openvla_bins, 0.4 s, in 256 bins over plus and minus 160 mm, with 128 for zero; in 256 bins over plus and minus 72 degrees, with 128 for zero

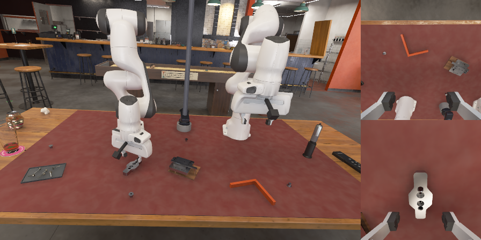R -226 171 873, -6 91 42, -91 -23 35, 66. L 281 4 693, -6 91 42, -100 -4 -5, 80. Camera 597, 6 -91 -41

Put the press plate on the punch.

128 131 129 128 128 128 210 128 128 128 128 128 128 255
